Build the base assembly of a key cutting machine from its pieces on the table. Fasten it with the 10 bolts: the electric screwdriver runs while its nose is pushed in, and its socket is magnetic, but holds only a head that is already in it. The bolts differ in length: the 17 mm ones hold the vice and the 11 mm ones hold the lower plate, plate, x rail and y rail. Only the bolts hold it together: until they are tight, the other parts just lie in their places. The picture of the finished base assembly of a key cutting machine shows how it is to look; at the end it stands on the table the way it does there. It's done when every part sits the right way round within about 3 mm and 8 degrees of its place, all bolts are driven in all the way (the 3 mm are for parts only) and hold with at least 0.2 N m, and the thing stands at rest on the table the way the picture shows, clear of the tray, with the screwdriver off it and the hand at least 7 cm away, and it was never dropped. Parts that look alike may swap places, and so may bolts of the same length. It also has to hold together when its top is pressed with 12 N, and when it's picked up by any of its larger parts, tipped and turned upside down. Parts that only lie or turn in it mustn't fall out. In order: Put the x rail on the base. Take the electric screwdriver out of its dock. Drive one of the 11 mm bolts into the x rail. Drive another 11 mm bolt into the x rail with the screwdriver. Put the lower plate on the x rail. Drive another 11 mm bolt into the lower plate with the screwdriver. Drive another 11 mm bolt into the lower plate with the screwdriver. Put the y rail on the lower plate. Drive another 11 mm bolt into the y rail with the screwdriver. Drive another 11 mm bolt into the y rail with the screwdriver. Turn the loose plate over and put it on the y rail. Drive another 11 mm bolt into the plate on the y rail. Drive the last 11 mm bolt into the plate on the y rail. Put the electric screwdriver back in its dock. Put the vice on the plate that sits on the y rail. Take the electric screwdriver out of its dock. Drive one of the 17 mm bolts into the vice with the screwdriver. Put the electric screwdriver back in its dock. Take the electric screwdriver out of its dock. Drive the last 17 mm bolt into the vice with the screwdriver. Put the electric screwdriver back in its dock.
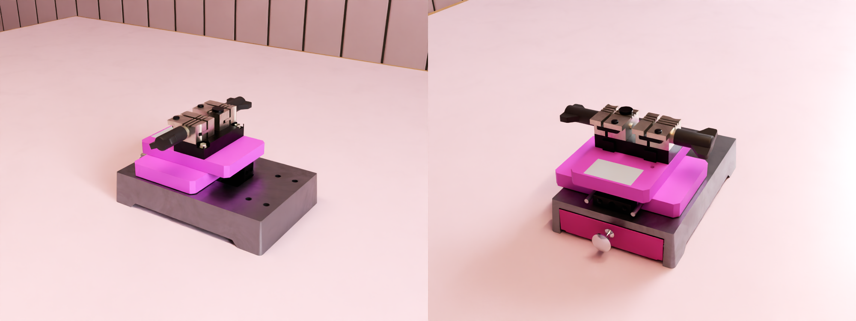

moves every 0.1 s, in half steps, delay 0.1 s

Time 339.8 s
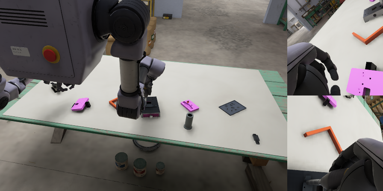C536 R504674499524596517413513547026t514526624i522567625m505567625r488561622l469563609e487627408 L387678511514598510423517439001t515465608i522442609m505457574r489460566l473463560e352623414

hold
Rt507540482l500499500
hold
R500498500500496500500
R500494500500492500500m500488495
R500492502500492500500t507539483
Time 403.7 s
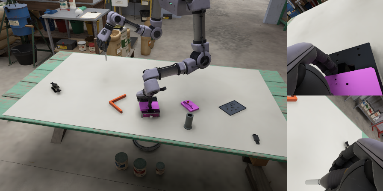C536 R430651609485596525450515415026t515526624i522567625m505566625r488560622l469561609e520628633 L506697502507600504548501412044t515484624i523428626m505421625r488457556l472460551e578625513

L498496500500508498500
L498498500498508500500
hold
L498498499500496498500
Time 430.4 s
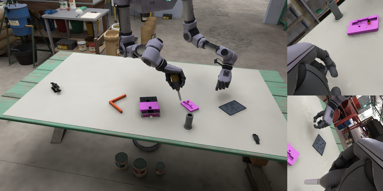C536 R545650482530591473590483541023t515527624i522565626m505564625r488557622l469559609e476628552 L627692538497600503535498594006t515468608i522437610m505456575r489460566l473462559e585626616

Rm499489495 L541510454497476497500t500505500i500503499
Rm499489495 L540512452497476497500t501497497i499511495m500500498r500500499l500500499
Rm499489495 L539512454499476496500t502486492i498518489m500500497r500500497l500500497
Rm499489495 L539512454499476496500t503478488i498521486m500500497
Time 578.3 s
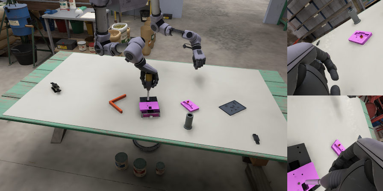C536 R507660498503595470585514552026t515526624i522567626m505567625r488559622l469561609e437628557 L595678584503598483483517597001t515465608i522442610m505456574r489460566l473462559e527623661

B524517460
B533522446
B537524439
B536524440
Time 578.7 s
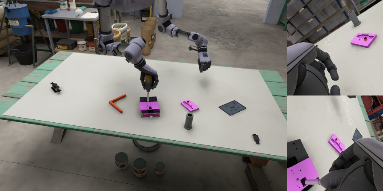C536 R507661494500595469590513542026t515526624i522567626m505567625r488559622l469561609e443628560 L604678570501598483494517598001t515465608i522442610m505456574r489460566l473462559e544623654

B529521450
B521515463
B511508481
B506505489
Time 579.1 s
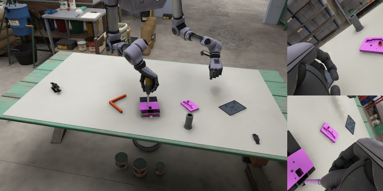C536 R507660488496595470595513528026t515526624i522567626m505567625r488559622l469561609e454628563 L614678547498599483509517598001t515465608i522442610m505456574r489460566l473462559e567623640

B509511480
B517521462
B525530447
B529534440
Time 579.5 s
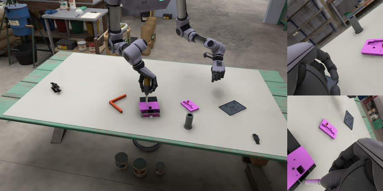C536 R505661487493595470597514521026t515526624i522567626m505567625r488559622l469561609e458628565 L616679539497598483516517597001t515465608i522442610m505456574r489460566l473462559e577623634

B529534440
B525529448
B518521462
R496498501 B509511481
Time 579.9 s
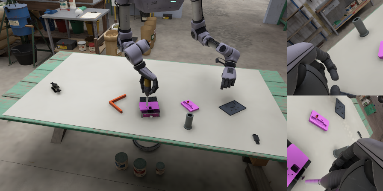C536 R506660484489595472599513505026t515526624i522567626m505567625r488559622l469561609e472628570 L624678517494599484532517593001t515465608i522442610m505456574r489460566l473462559e601623618

hold
hold
hold
hold
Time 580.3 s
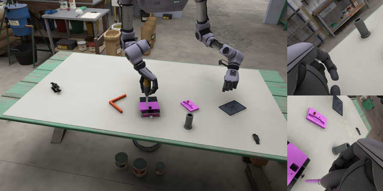C536 R505661484487595472599514501026t515526624i522567626m505567625r488559622l469561609e475628570 L624678513493598484535517592001t515465608i522442610m505456574r489460566l473462559e605623614

hold
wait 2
Rt505539483
hold
hold
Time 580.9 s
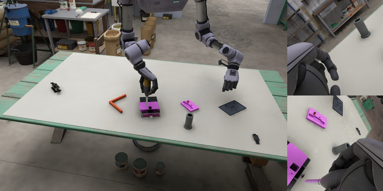C536 R505660484487595472599514501026t515526624i522567626m505567625r488559622l469561609e475628570 L624678513493598484535517592001t515465608i522442610m505456574r489460566l473462559e605623614

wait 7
R505496497500496498500 L504502499500496500500
R513490493499490494500 L508506498500488500500
R526484488497478488500 L515514494502476500500
R539478481496468482500 L523524493504466501500
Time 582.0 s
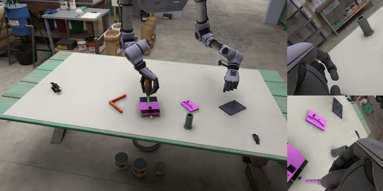C536 R508659483492595471599511507026t515526624i522567626m505567625r488559622l469561609e474628569 L626679512494599484529517594001t515465608i522442610m505456574r489460566l473462559e604624614

R552472476493458477500 L533530490504454501500
R561468471488452474500 L540534489504444499500
R560468474486452475500 L543536490503440497500
R552472476485456479500 L543536490503440497500
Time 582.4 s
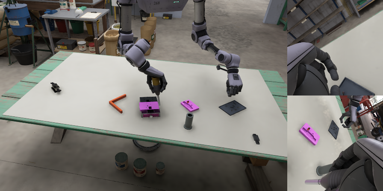C536 R520654477517592466593496538026t515526624i522567626m505566625r488559622l469561609e473628559 L634686511499599486494514599001t515465608i522442610m505456574r489460566l473462559e598626612

R541478482488468482500 L543536490501438498500
R528484489491480488500m500486494 L544534486501440498500
R514492497497488495500 L538532487501444496500
R506496499500496498500 L534526488499450496500
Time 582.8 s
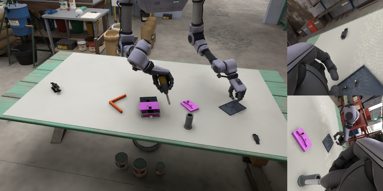C536 R529650474535586464582491557026t515526624i522567626m505566625r488559622l469561609e474627550 L643694509505599489452512587001t515465608i522442610m505456574r489460566l473462559e591627604

L525520492499464496500
L517514494499476496500
R500498500 L509506496500486498500
hold
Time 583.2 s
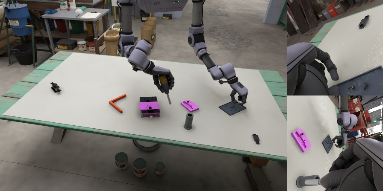C536 R529649474536586464581490558026t515526624i522567626m505566625r488559622l469561609e474627550 L648698507509599490433513573001t515465608i522442610m505456574r489460566l473462559e590628597

hold
hold
L500500500
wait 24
Rt505539484
hold
hold
hold
hold
hold
L500504498
L499510496
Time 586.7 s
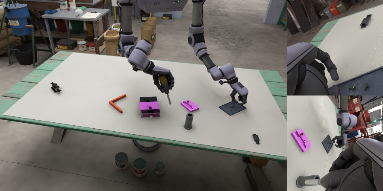C536 R529649474536586464581490557026t515526624i522567626m505566625r488559622l469561609e474627550 L648698507509599490432513572001t515465608i522442610m505456574r489460566l473462559e590628596

L497518495
L496530493500502500500
L496534493
L498532492
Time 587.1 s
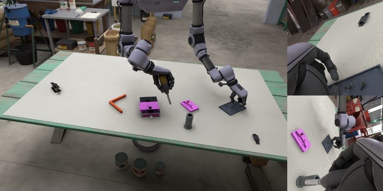C536 R529649474535586464581490557026t515526624i522567626m505566625r488559622l469561609e474627550 L648702506509599491432513572001t515465608i522442610m505456574r489460566l473462559e590628594

L498526492
L499520494
L499512496
L500508500
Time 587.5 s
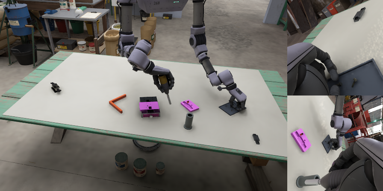C536 R529649474535586464581490557026t515526624i522567626m505566625r488559622l469561609e474627550 L648708504509599490432513572001t515465608i522442610m505456574r489460566l473462559e591627589

hold
hold
Lt501502501
Lt501502502
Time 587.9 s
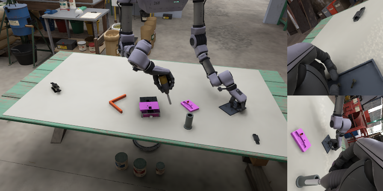C536 R529649474536586464581490557026t515526624i522567626m505566625r488559622l469561609e474627550 L648708504509599490433514573000t515464607i522442609m505456574r489460566l473462559e591627589

Lt501503502
hold
L497506503500500498500
L495504505t501503502
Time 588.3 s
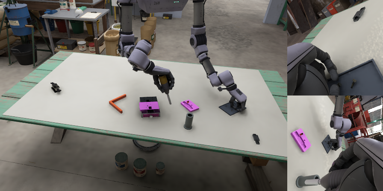C536 R529649474536586464581490557026t515526624i522567626m505566625r488559622l469561609e474627550 L648708504509599490433513573000t515464608i522442609m505456574r489460566l473462559e591627589

L494504508t501503502
L496504507t501504502
hold
L497504505t500504502
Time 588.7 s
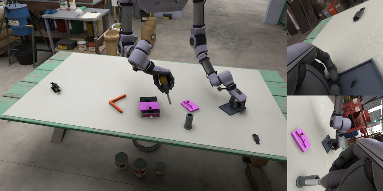C536 R529649474536586464581490557026t515526624i522567626m505566625r488559622l469561609e474627550 L648708504510599490433514573001t516465608i522442609m505456574r489460566l473462559e591627590

Lt500500501i500502500
L497504505t500499500
Lt500496498i500504498m500500498r500500498l500500498
Lt500496498m500500497r500500497
L499502502t500498500i500502499m500500497r500500497l500500497
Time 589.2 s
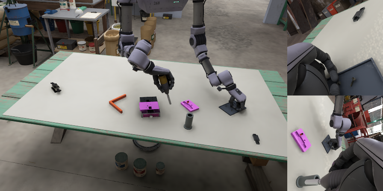C536 R529649474536586464581490557026t515526624i522567626m505566625r488559622l469561609e474627550 L647708505510599490433514573000t516462607i522445608m505456573r489460565l473462558e591627590

Lt500499500i500501500m500500497r500500497
Lt500499500i500501500m500500497r500500497l500500498
Lt500498500i500502500m500500497l500500498
L500502500m500500497r500500497l500500498
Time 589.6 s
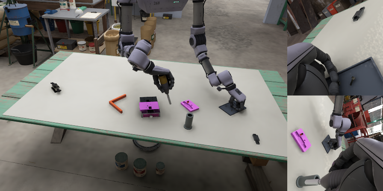C536 R529649474536586464581490557026t515526624i522567626m505566625r488559622l469561609e474627550 L647708505510599490433514573000t516460606i521447608m505456569r489460561l473462556e591627590

L500504500m500500497l500500498
Lt501498500i500502500m500500497r500499498l500499498
hold
Lt501497499r500499499l500499499
Lr500499499l500499499
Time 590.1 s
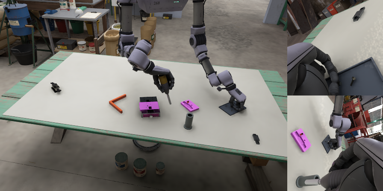C536 R529649474536586464581490557026t515526624i522567626m505566625r488559622l469561609e474627550 L647708505510599490433514573000t515460607i521448608m505456565r488459558l473461553e591627590

L499502502
hold
hold
hold
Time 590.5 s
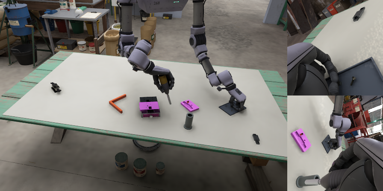C536 R529649474536586464581490557026t515526624i522567626m505566625r488559622l469561609e474627550 L647708505510599490433514573000t515459607i521448608m505456564r488458557l472460552e591627590

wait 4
L498498500
L500490500
L501474498i500502499
L501464498500500502500
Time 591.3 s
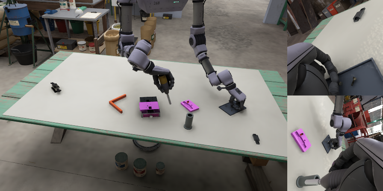C536 R529649474535586464581490557026t515526624i522567626m505566625r488559622l469561609e474627550 L647707505510599490433514573000t516459607i521448608m505456564r488458557l472460552e591627591

L501466498
L500514500500500498500i500502499
hold
L498512500500500500500
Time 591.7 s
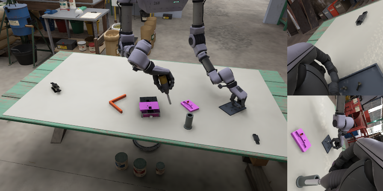C536 R529649474535586464581490557026t515526624i522567626m505566625r488559622l469561609e474627550 L648705505510599490433514573000t516459607i521448608m505456564r488458557l472460552e590628592

hold
hold
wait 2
L500496498
L500492498
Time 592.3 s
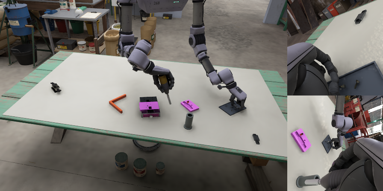C536 R529649474536586464581490557026t515526624i522567626m505566625r488559622l469561609e474627550 L647705505510599490433514572000t516459607i521448608m505456564r488458557l472460552e590628592

L500486498
L500480498
L501480498
Ri498474489 L501484498
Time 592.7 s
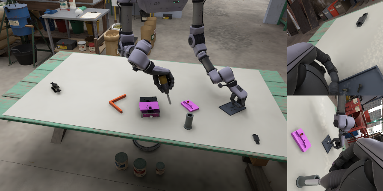C536 R529649474536586464581490557026t515526624i522567626m505566625r488559622l469561609e474627550 L647701505510599490433514572000t516459607i521448608m505456564r488458557l472460552e590628593

L500490500500500502500
L500496500
Ri498474490
hold
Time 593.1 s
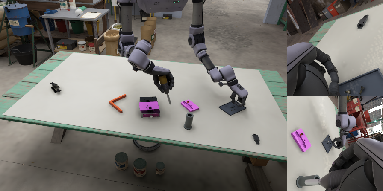C536 R529649474536586464581490557026t515525624i522567626m505566625r488559622l469561609e474627550 L647700505509599490432513573000t516459607i521448608m505456564r488458557l472460552e590628593

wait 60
L500498500
L500492500
L500484500
L502478500
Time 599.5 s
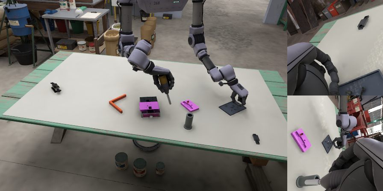C536 R529649474536586464581490557026t515525624i522567626m505566625r488559622l469561609e474627550 L648699505509599490432513572000t516459607i521448608m505456564r488458557l472460552e589628594

L502474500
L502474500
L498478500
L498488500
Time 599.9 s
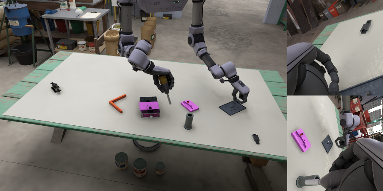C536 R529649474536586464581490557026t515525624i522567626m505566625r488559622l469561609e474627550 L648693505509599490432514572000t516459607i521448608m505456564r488458557l472460552e589628595

hold
hold
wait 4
B501501494
B502502484
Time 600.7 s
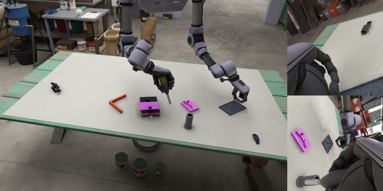C536 R529649474535586464581490557026t515525624i522567626m505566625r488559622l469561609e474627550 L647692505509599490433513573000t516459607i521448608m505456564r488458557l472460552e589628596

B504503472
B506504460
B507505450
B508506442
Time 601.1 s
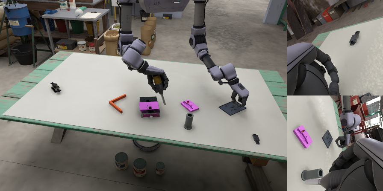C536 R520649473532586461586490549026t515525624i522567626m505566625r488559622l469561609e473627553 L641692492508599489440513579000t516459607i521448608m505456564r488458557l472460552e591628590

B510506434
B511507429
L500498498 B511507424
B511507423
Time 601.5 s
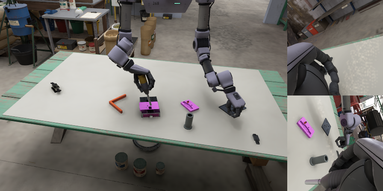C536 R500649473523586455595490531026t515525624i522567626m505566625r488559622l469561609e471627560 L623692467506599488457513589000t516459607i521448608m505456564r488458557l472460552e594628574

B511507423
B511508423
B511508426
Rt506539484 B510507433
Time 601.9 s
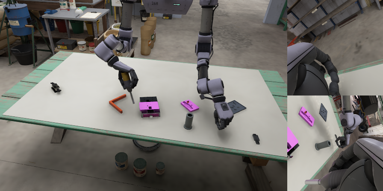C536 R479649479512586451599490508026t515525624i522567626m505566625r488559622l469561609e470627570 L596692444503599487479513597000t516459607i521448608m505456564r488458557l472460552e593628555

B509506441
B507505449
B506504458
B504503468
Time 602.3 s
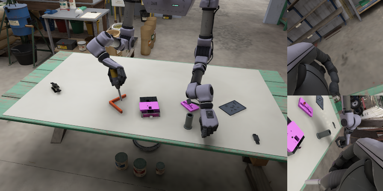C536 R464649486504586450599490491026t515525624i522567626m505566625r488559622l469561609e471627578 L574692431501599487496513599000t516459607i521448608m505456564r488458557l472460552e589628540

B503502479
hold
hold
hold
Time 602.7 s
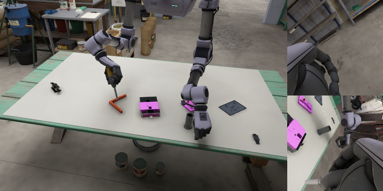C536 R460649488501586449598490486026t515525624i522567626m505566625r488559622l469561609e472627581 L567692429500599487501513599000t516459607i521448608m505456564r488458557l472460552e587628535

hold
hold
Rt505539484
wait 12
L503500503500502500500t500498500
L506500509502508500500t500501500i500499500m500500504r500501503l500501503
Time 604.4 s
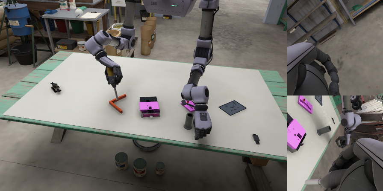C536 R460649488501586450599490486026t515525624i522567626m505566625r488559622l469561609e472627581 L567692429500599487501513599000t516459607i521448608m505456564r488458557l472460552e587628535

L514502517501520498500t500505501i501495501m500500506r500502506l500501505
L525502529503532495500t500506501i501494501m500500506r500502507
L534502539503542495500t500505501m500500506r500501506l500501504
L540502548505552495500l500501503
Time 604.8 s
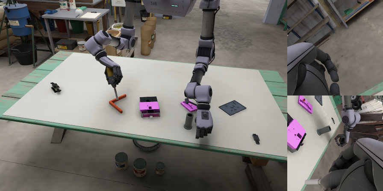C536 R460649488501586450599490486026t515525624i522567626m505566625r488559622l469561609e472627581 L570692433500599488515512598000t516462608i522444609m505456570r489460563l473461556e593628538

L541504552505556495500m500500503
L541504554505558495500
L541502554507558496500
L541502554508558498500
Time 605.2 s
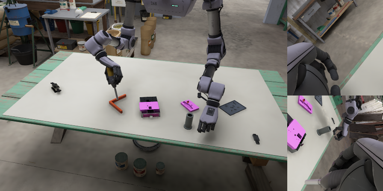C536 R460649488501586450599490486026t515525624i522567626m505566625r488559622l469561609e472627581 L578693444500600491553508585001t516465608i522442609m505456574r489460566l473462559e610624543

L543502554506558499500
L543504552506556499500
L543504552508556498500
L545504551508556498500
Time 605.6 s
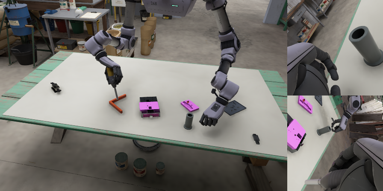C536 R460649488501586450599490486026t515525624i522567626m505566625r488559622l469561609e472627581 L587694456500600494584503555001t516465608i522442609m505456574r489460566l473462559e629615542

L545504553506558501500
L546502557506560501500
L544502556506558501500
L543502552508556500500
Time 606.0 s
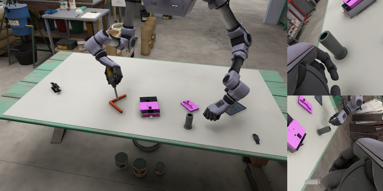C536 R460649488501586450599490486026t515525624i522567626m505566625r488559622l469561609e472627581 L597694467499600498599501515001t516465608i522442609m505456574r489460566l473462559e640607537

Rt504539484 L543502554508558500500
L543500554506558501500
L544500556506556501500
L546500555507556503500
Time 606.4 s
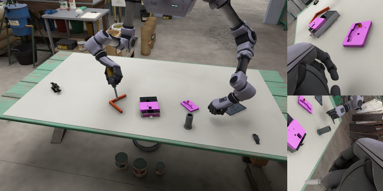C536 R460649488501586450599490486026t514525624i522566626m505566625r488559622l469561609e472627581 L606695479499600502596502472001t516465608i522442609m505456574r489460566l473462559e643603534

Rt506539484 L545500553507558503500
L545500551507558503500
L543504552507556503500
L543510554507556503500
